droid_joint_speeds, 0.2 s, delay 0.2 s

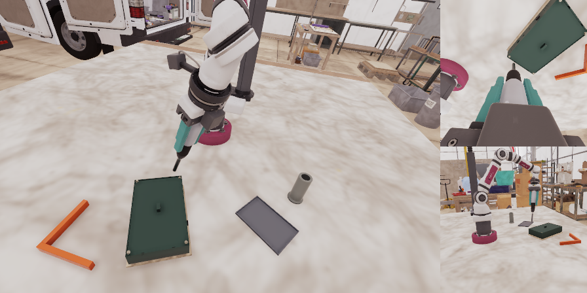R joints -15 25 93 -43 93 -68, 359 28 979, -19 -32 -93, 86 -51 0, 34. Camera 697 155 1258, -78 -12 -62, -23 97 10

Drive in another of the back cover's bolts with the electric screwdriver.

[0.56, -0.05, -0.08, 0.19, -0.24, -0.53, 1.00]
